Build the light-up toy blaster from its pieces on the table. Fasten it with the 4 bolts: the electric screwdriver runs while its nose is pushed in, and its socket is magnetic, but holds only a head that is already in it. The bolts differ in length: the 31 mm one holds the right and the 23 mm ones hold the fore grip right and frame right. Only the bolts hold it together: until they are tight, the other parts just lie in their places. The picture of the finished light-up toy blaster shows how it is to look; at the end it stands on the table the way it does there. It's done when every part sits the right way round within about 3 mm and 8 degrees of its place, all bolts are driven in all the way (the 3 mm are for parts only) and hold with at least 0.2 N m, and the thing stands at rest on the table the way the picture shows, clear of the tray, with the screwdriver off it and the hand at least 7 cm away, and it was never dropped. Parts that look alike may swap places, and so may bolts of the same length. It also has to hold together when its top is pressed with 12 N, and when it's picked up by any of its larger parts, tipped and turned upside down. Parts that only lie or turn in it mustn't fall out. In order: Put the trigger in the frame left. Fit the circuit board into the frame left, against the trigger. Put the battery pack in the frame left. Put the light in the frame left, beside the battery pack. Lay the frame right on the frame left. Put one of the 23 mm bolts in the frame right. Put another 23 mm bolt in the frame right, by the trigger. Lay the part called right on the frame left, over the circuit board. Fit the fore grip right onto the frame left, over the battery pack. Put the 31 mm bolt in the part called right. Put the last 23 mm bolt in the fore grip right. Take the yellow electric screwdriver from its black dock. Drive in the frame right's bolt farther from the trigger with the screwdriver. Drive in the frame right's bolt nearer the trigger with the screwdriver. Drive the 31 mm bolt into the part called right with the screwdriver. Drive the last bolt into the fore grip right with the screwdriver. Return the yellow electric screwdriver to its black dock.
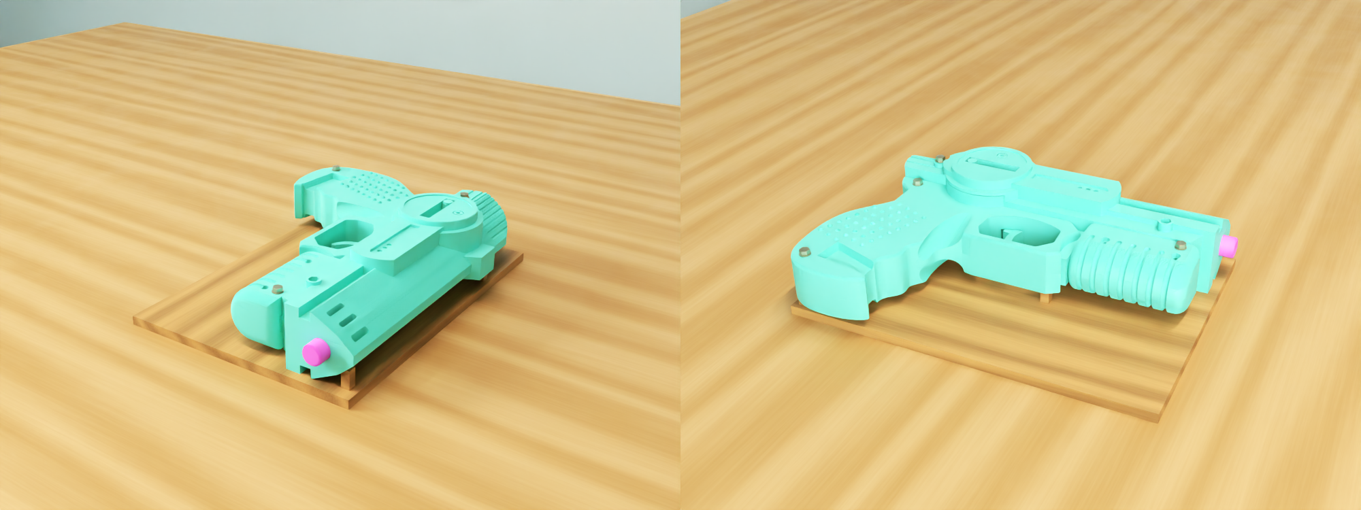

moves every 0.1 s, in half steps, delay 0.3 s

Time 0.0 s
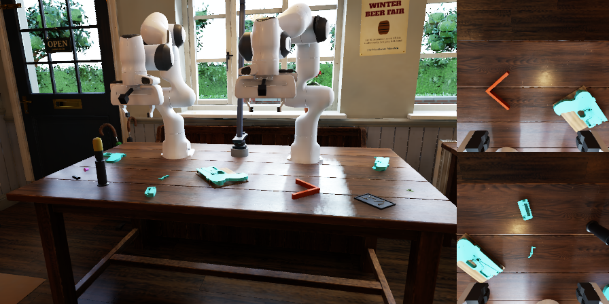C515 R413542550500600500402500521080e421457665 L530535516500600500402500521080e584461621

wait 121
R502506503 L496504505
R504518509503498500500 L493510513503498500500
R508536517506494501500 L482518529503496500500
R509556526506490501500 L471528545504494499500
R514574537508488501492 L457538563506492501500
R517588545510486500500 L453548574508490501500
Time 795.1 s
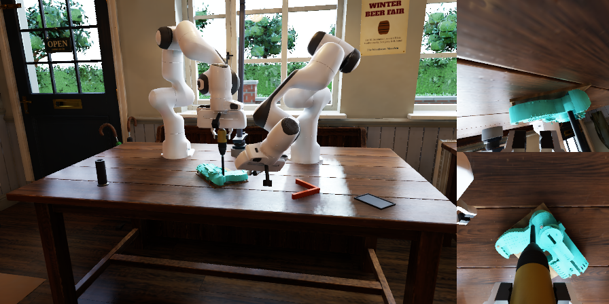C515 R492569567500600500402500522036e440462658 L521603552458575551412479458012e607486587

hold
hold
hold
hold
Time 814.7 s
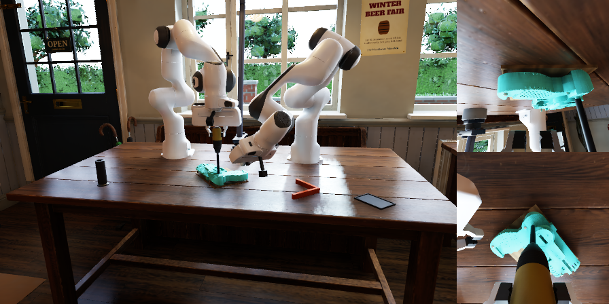C515 R487566566500600501402500522037e438461660 L514596563456572554417491445012e609482590

hold
hold
hold
hold
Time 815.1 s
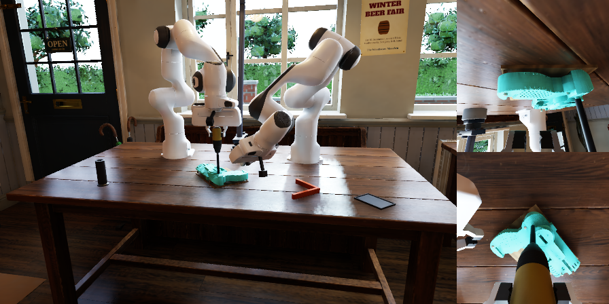C515 R487566566500600501402500522037e438461660 L514596563456572554417491445012e609482590

hold
hold
hold
hold
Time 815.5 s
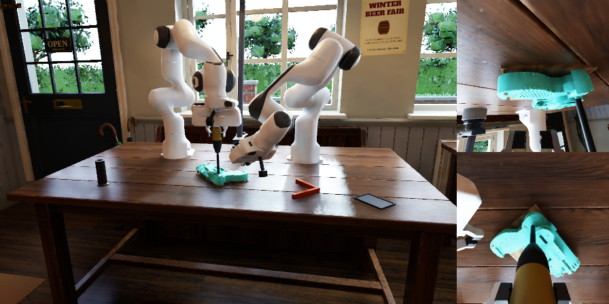C515 R487566566500600501402500522037e438461660 L514596563456572554417491445012e609482590

hold
hold
hold
hold
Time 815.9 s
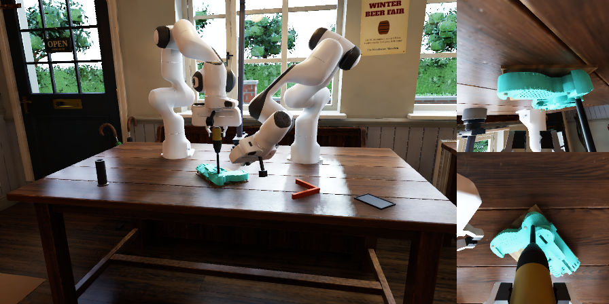C515 R487566566500600501402500522037e438461660 L514596563456572554417491445012e609482590

hold
hold
hold
hold
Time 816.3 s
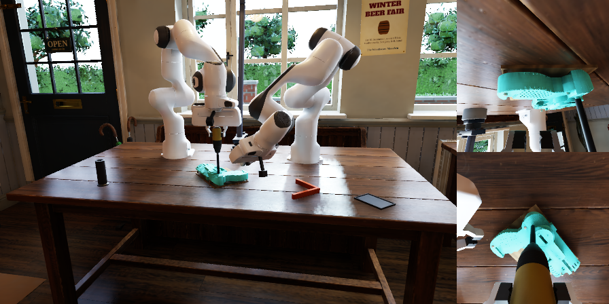C515 R487566566500600501402500522037e438461660 L514596563456572554417491445012e609482590

hold
hold
hold
hold
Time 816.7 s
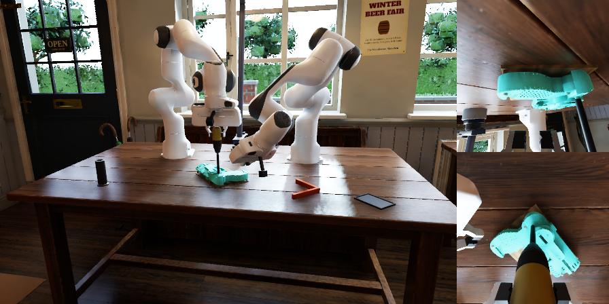C515 R487566566500600501402500522037e438461660 L514596563456572554417491445012e609482590

hold
hold
hold
hold
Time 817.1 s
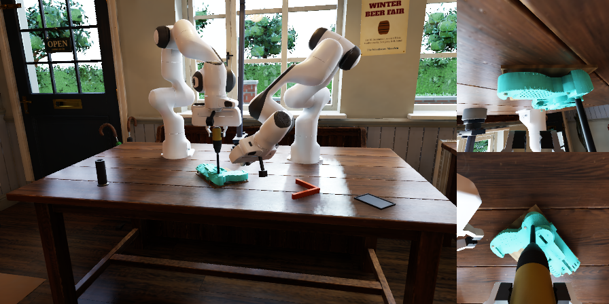C515 R487566566500600501402500522037e438461660 L514596563456572554417491445012e609482590

hold
hold
hold
hold
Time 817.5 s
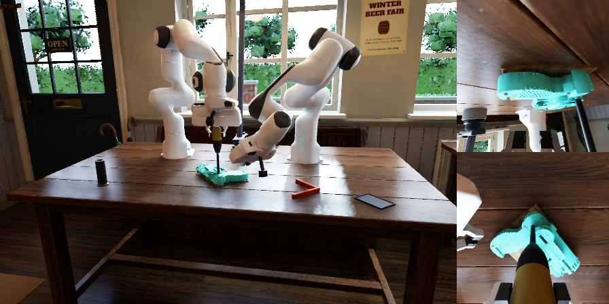C515 R487566566500600501402500522037e438461660 L514596563456572554417491445012e609482590

hold
hold
hold
hold
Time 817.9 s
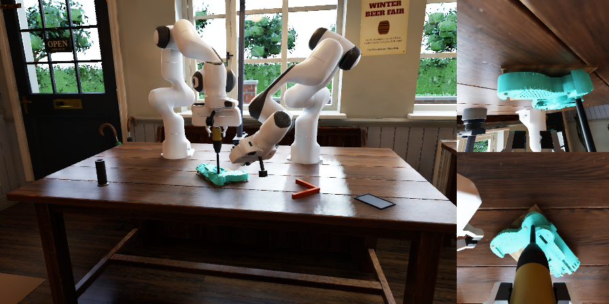C515 R487566566500600501402500522037e438461660 L514596563456572554417491445012e609482590

hold
hold
hold
hold
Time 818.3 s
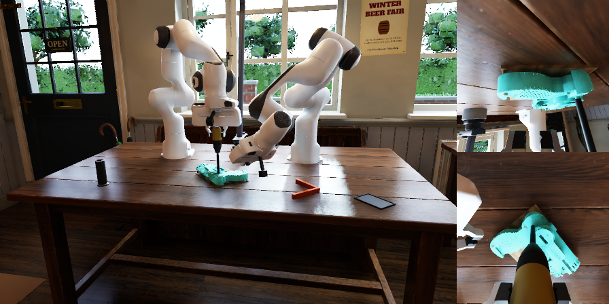C515 R487566566500600501402500522037e438461660 L514596563456572554417491445012e609482590

hold
hold
hold
hold
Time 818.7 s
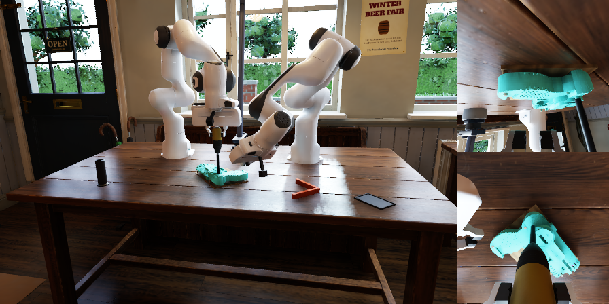C515 R487566566500600501402500522037e438461660 L514596563456572554417491445012e609482590

hold
hold
hold
hold
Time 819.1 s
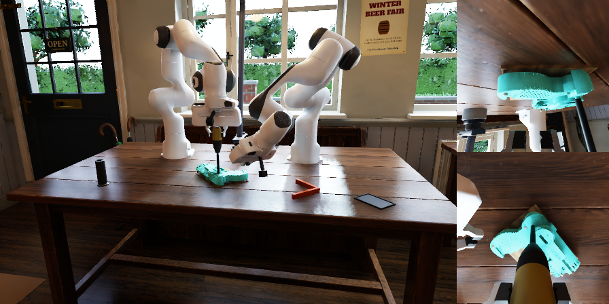C515 R487566566500600501402500522037e438461660 L514596563456572554417491445012e609482590

hold
hold
hold
hold
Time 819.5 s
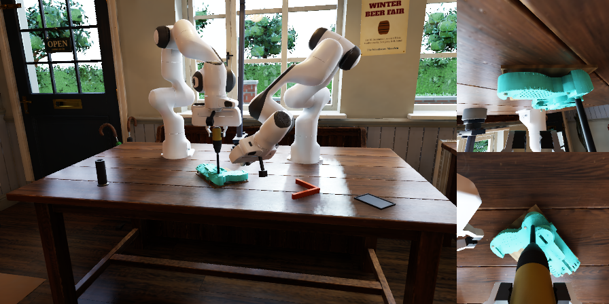C515 R487566566500600501402500522037e438461660 L514596563456572554417491445012e609482590

hold
hold
hold
hold
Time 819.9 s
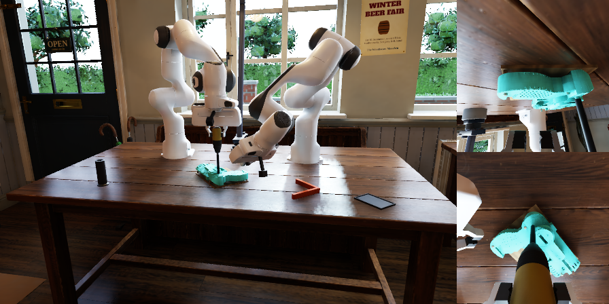C515 R487566566500600501402500522037e438461660 L514596563456572554417491445012e609482590

hold
hold
hold
hold
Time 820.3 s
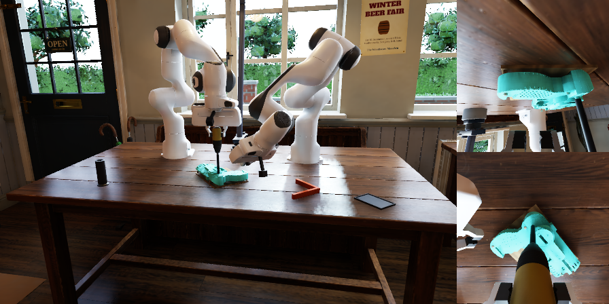C515 R487566566500600501402500522037e438461660 L514596563456572554417491445012e609482590

hold
hold
hold
hold
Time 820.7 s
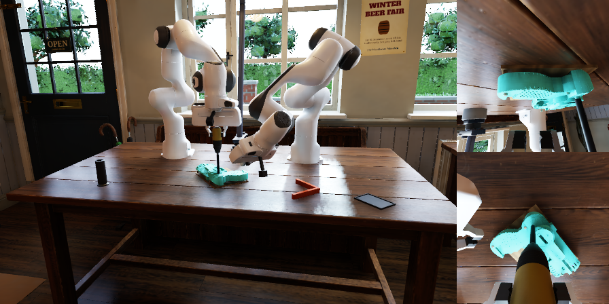C515 R487566566500600501402500522037e438461660 L514596563456572554417491445012e609482590

hold
hold
hold
hold
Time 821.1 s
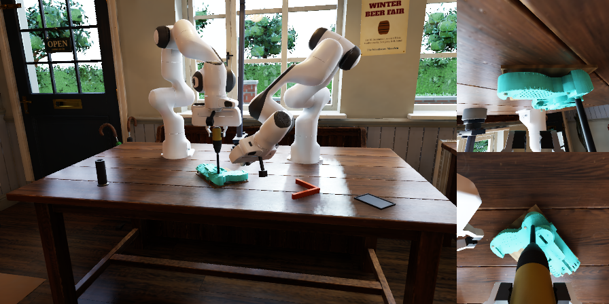C515 R487566566500600501402500522037e438461660 L514596563456572554417491445012e609482590

hold
R498506501
R498500501
R498492501
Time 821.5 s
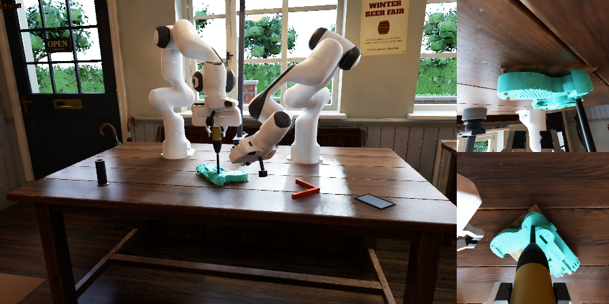C515 R487566566500600501402500522037e438461660 L514596563456572554417491445012e609482590

R498488501
R498484501
R498476501
R496476511
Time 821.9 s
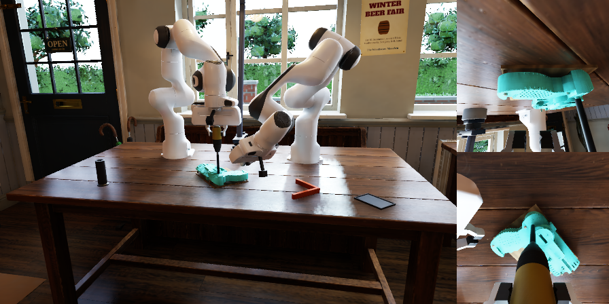C515 R487565566500600500402500522037e438460661 L514596563456572554417491445012e609482590

R491482524
R489484541
R485488557
R482492569
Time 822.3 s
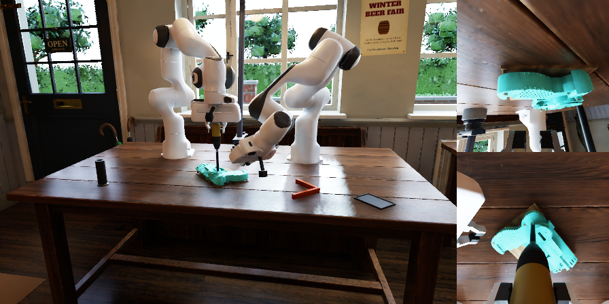C515 R486562567500600500402500522037e436459663 L514596563456572554417491445012e609482590

R478496577 L498502504502500499500
R478496580 L495502514502500496500
R478496580 L491504527504500495500
R478498583 L484504548507500492500
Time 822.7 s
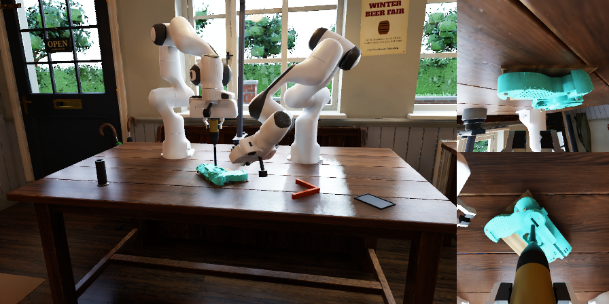C515 R483560578500600500402500522037e431456672 L514596563456572554417491445012e609482590

R478500580 L477506568510502490500
R479500569 L468506587512502486500
R484500555 L469508594513502485500
R489500539 L471506587513502485500
